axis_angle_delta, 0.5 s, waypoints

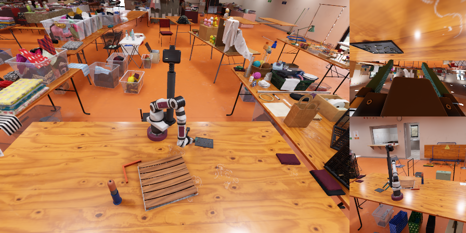R -130 256 58, -82 -22 -53, 25 -97 0, 80. Camera 667 728 979, -61 -50 -62, -66 75 5

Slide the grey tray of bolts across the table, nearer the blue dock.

position: -1.2 -0.2 -2.8; rotation: -0.01 0.02 -1.00 5.2
